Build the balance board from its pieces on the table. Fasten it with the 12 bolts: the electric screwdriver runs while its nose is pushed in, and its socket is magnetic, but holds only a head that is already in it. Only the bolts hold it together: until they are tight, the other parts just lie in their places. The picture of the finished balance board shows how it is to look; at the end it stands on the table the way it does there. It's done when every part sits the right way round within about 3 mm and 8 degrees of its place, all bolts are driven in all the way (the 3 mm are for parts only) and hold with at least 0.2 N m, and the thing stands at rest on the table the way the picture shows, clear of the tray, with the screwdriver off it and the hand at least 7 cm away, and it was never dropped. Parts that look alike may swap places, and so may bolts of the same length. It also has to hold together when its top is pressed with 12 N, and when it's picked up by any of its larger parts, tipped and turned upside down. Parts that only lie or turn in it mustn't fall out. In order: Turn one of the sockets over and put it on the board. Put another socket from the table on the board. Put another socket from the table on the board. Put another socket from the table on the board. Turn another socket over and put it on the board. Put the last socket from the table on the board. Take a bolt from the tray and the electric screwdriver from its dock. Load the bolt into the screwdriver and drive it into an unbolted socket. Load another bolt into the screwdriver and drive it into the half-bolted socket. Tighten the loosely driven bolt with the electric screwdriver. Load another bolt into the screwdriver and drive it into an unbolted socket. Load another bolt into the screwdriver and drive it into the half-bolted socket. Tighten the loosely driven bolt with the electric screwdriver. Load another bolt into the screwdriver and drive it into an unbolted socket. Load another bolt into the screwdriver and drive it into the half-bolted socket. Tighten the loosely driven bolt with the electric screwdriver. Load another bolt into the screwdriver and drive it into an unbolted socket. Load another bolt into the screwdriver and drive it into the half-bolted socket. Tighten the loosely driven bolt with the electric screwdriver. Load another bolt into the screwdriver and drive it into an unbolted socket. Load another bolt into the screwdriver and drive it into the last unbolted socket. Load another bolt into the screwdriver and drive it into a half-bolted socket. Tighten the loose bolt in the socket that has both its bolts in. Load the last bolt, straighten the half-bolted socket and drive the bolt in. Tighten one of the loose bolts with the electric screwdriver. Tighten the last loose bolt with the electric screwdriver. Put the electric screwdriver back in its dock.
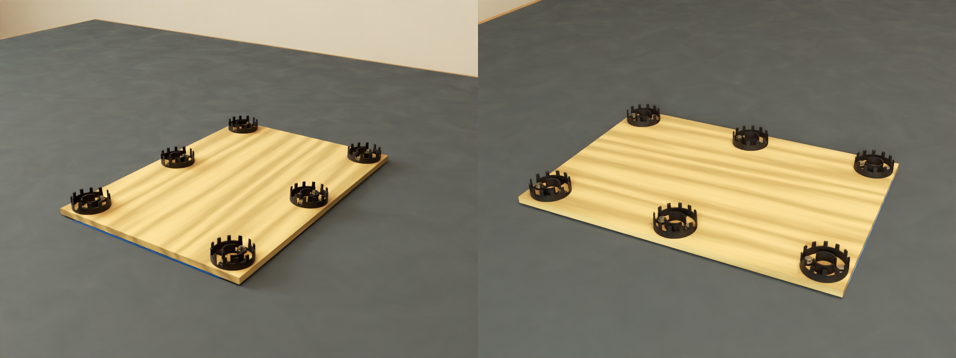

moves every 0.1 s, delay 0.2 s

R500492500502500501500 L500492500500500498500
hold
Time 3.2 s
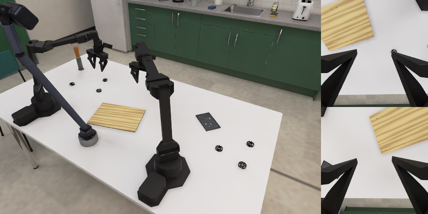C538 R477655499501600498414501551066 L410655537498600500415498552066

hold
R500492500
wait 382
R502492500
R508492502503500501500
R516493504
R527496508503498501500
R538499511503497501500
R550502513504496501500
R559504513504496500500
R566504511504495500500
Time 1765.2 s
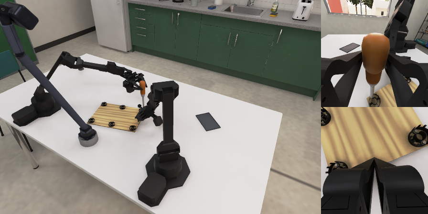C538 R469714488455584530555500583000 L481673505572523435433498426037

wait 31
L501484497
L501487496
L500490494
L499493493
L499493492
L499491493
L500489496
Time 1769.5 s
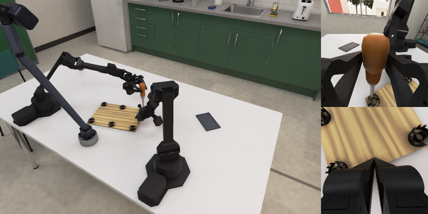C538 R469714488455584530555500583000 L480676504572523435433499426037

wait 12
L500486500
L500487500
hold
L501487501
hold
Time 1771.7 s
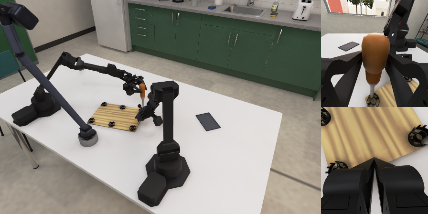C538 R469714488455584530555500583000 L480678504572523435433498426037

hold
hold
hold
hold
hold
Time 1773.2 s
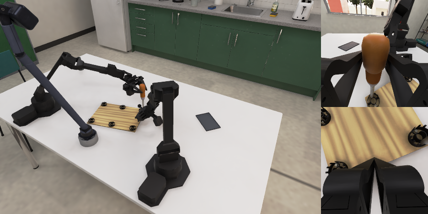C538 R469714488455584530555500583000 L480678504572523435433498426037

L498508501501500501500
L498512501501501502500
L498512501
L497511501
L498510501501500502500
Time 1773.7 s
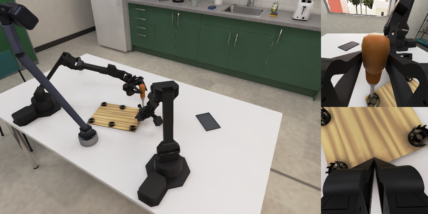C538 R469714488455584530555500583000 L480679504572523434433499426037

hold
hold
hold
hold
hold
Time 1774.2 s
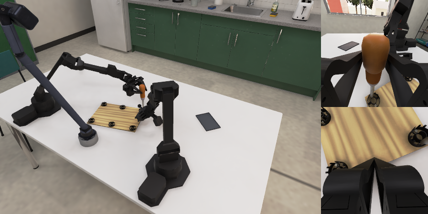C538 R469714488455584530555500583000 L480679504572523434433499426037

hold
L499510501
hold
hold
L498510501
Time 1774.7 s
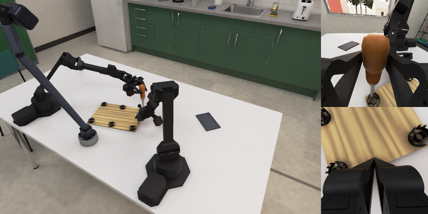C538 R469714488455584530555500583000 L480679504572523434433499426037

hold
hold
L499510501
hold
hold
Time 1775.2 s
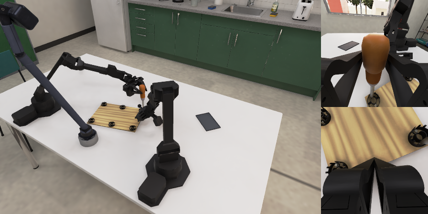C538 R469714488455584530555500583000 L480679504572523434433499426037

hold
L499510500
hold
hold
hold
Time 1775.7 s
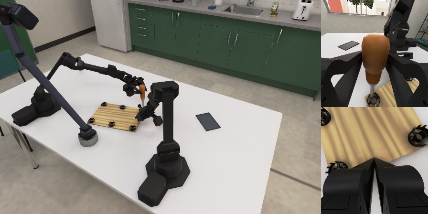C538 R469714488455584530555500583000 L480680504572523434433498426037

hold
L498510500
hold
hold
L498509501
hold
hold
hold
L498509500
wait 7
L499495501501501500500
L501476502501500496500
L501465502500500495500
L501460501500500494500
L501456501500500493500
L502451501
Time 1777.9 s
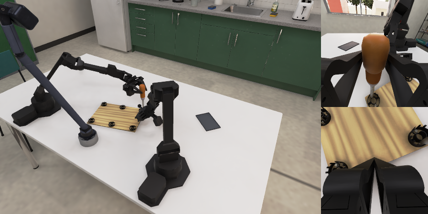C538 R469714488455584530555500583000 L480679504572523434433499426037

L502444501499499493500
L502438501498499492500
L501435501
L501439500
L500446500
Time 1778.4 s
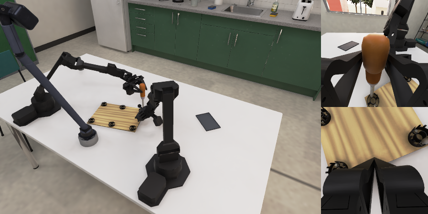C538 R469714488455584530555500583000 L480676504572524435433498426037

L500451500
hold
hold
hold
hold
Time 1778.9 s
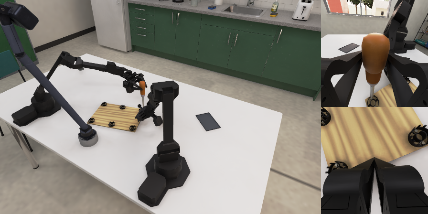C538 R469714488455584530555500583000 L481673504572523435433498426037

hold
hold
hold
hold
hold
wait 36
